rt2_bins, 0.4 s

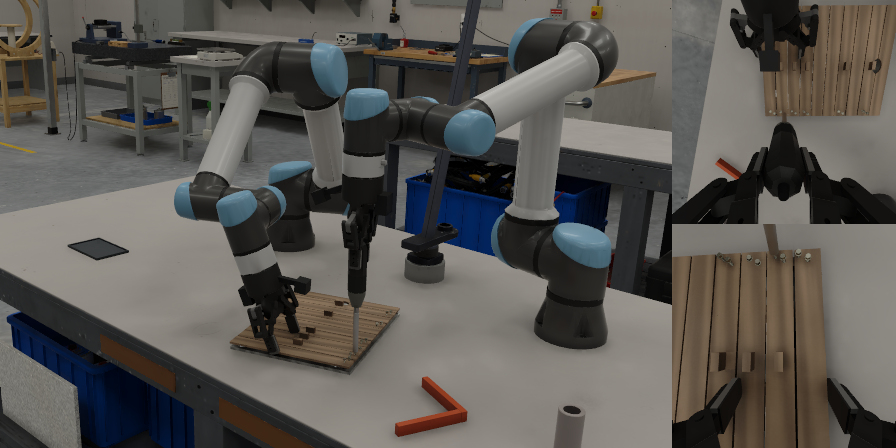R 545 45 30, -17 30 -94, 94 32 -6, 85. L 487 181 226, 0 0 -100, -95 -32 0, 35. Camera 1555 1042 698, -72 -62 -29, -66 75 3

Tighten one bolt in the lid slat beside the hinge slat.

0 128 128 128 128 128 128 0 127 127 127 128 128 128 181
